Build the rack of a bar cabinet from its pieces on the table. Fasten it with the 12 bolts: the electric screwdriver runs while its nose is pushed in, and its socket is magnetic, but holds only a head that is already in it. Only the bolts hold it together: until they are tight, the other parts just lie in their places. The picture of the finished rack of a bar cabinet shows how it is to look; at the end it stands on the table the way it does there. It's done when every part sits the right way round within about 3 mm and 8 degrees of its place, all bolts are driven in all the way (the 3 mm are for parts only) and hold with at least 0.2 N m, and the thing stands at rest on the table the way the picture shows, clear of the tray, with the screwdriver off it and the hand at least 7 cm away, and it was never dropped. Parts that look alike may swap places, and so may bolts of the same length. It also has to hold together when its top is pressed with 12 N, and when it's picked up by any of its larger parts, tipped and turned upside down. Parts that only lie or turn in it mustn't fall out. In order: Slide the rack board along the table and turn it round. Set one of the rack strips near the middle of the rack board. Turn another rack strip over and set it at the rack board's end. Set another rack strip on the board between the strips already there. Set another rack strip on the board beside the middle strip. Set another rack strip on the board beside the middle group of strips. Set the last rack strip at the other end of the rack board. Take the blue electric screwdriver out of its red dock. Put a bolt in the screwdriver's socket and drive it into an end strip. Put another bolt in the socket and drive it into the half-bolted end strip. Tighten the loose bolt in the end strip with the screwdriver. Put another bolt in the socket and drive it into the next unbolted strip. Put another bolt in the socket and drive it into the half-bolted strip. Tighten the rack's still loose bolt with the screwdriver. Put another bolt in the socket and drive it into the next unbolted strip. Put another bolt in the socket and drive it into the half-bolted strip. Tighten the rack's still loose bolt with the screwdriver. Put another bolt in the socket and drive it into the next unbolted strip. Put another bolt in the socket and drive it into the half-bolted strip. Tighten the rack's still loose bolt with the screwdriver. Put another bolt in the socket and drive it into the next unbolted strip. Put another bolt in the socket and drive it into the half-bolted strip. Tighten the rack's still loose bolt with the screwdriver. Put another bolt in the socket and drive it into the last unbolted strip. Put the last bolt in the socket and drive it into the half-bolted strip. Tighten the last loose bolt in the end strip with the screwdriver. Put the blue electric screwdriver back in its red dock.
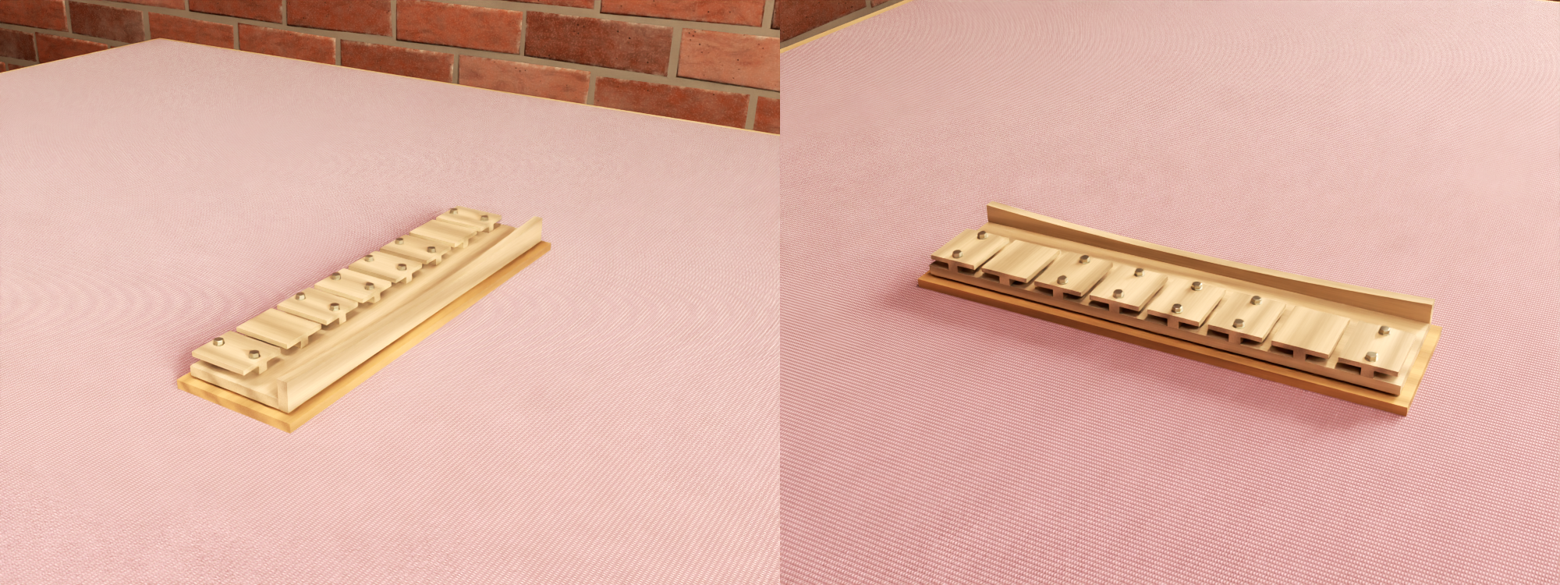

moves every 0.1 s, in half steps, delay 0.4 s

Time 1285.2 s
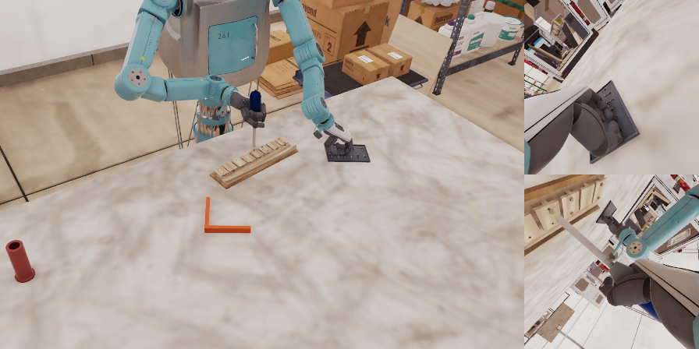C540 R514720579526505404596501526000t537563603i520534573m505533572e418693586 L585764599500600500401500486000t517464607i518443608m506457574e558704668

Lt500496500
Lt500500499i500501499
Lt500498498i500502498m500500499
Lt501498497i501503497m500500497
Lt501497498
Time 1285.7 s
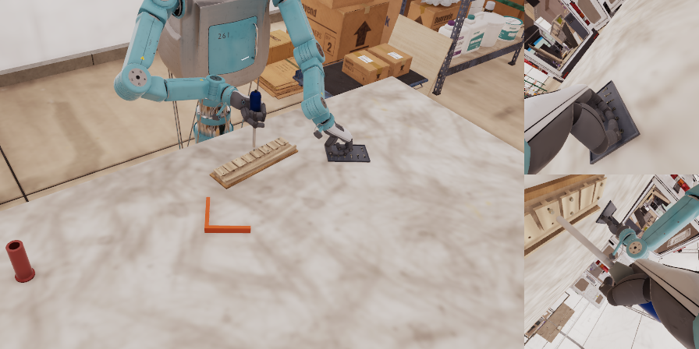C540 R514720579526505404596501526000t537563603i520534573m505533572e418693586 L585764599500600500401500486000t517461607i519447608m506457574e558704668

Lm500500497
Lm500500497
Li500503500m500500497
Lm500500497
Lm500500497
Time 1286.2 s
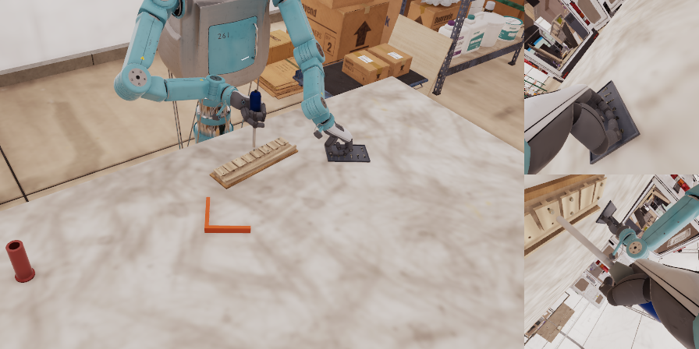C540 R514720579526505404596501526000t537563603i520534573m505533572e418693586 L585764599500600500401500486000t518461606i520447607m506457571e558704668

L499502502t500498499i500502499m500499498
L499500502
L499494502i500501499m500500501
L499486502
L500484500t500499499m500500502
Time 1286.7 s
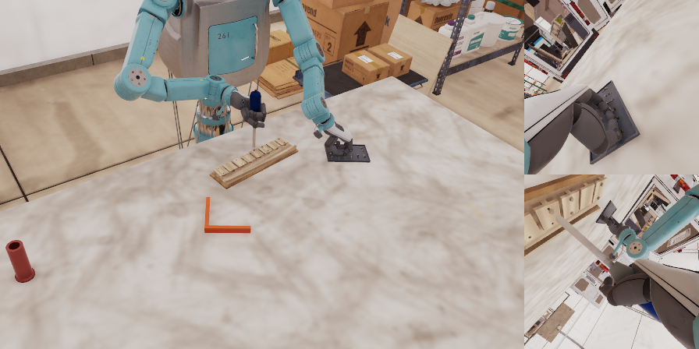C540 R514720579526505404596501526000t537563603i520534573m505533572e418693586 L585764599500600500401500486000t518461606i519448608m507456567e558704668

L500486500
L500490500m500500502
Lt500499500
Li500501500
hold
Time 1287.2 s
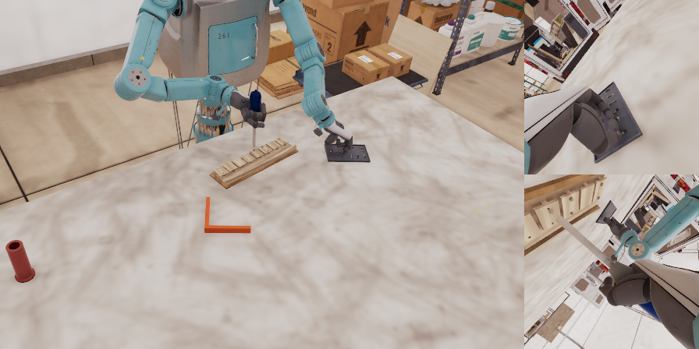C540 R514720579526505404596501526000t537563603i520534573m505533572e418693586 L585762599500600500401500486000t518461606i519448608m507456568e559704669

hold
hold
Lm500500501
hold
hold
